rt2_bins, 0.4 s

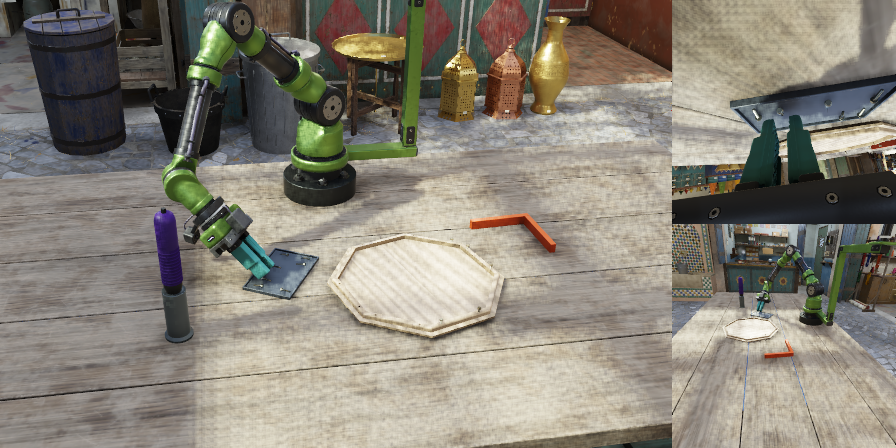R 359 -158 791, 32 63 -71, -89 45 0, 13. Camera 1481 -205 1527, -86 14 -50, 16 99 1

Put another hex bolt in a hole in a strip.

0 128 128 123 128 128 131 220
